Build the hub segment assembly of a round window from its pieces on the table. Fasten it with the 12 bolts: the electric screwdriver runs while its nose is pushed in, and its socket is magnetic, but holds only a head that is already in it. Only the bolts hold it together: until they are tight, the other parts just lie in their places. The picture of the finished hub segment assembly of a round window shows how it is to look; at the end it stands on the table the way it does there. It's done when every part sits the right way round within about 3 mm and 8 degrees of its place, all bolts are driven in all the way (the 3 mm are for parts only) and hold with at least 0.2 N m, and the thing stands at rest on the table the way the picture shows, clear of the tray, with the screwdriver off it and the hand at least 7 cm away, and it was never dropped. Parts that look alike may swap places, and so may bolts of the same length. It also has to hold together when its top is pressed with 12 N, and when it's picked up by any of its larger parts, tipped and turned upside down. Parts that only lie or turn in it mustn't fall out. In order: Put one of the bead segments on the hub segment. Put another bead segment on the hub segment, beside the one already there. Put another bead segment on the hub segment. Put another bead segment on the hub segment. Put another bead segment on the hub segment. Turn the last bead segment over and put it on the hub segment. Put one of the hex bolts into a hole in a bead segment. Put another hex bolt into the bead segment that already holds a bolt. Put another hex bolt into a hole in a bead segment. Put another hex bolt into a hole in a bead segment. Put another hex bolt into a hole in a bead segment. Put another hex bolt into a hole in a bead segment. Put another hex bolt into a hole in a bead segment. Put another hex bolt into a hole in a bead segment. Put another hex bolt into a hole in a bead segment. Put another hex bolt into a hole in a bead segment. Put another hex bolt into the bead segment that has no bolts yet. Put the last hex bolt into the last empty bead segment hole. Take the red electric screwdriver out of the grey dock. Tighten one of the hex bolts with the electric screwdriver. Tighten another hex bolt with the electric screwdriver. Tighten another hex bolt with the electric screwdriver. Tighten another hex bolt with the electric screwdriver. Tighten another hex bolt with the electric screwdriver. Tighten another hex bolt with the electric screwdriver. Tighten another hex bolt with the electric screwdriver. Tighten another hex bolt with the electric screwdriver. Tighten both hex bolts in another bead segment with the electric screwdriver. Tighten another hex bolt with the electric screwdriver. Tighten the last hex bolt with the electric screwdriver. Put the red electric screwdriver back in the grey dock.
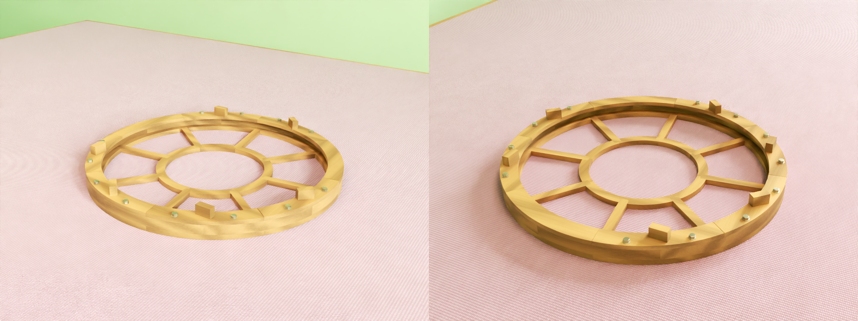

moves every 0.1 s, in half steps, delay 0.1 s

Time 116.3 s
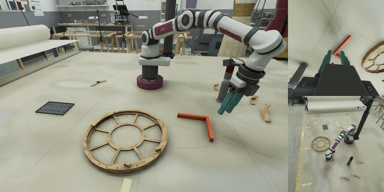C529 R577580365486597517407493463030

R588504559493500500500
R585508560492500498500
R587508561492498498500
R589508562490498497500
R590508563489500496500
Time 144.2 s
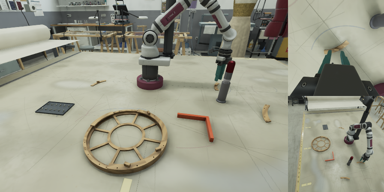C529 R613592462501600504418503443030

R498536499
R498530499
R498520499
R497510501
hold
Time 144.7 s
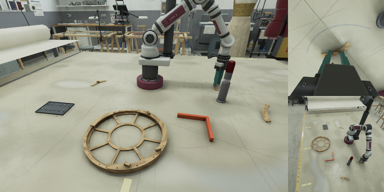C529 R613600461501600504418503442030

R500502500
hold
R500500500500500500470
hold
hold
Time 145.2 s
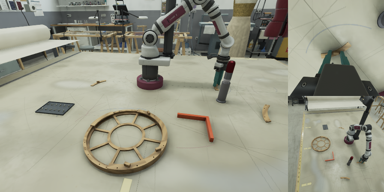C529 R613600461501600504418503442021

hold
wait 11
R500496500
R500488500
R499474497
R499460495498502499500
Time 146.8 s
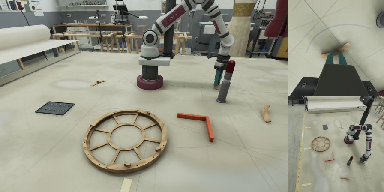C529 R613599461501600504418503442017

R489454479499504497500
R474452461499504495500
R457458444498506492500
R440468429496510488500
R432478420494514487500
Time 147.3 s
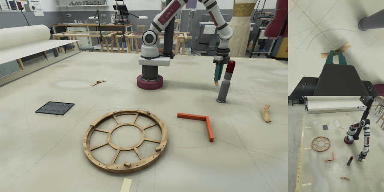C529 R606587452508600503416508446017

R429484416493514489500
R426484416492516490500
R420486420491518492500
R414486421490520494500
R412488424489520496500
